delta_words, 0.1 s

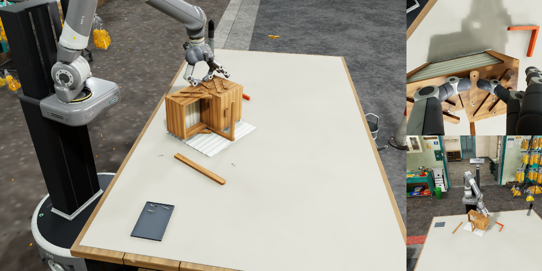R -7 670 1432, 10 99 7, 83 -12 54, 10, tips 0 -18 158, 30 113 166, 0 15 160, -30 113 166. Base. Camera 855, 0 55 84, 100 0 0

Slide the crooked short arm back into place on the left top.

R right 2 away 1 cw 3 close 10t500501500i500500499m500498499r500500500 B500500500
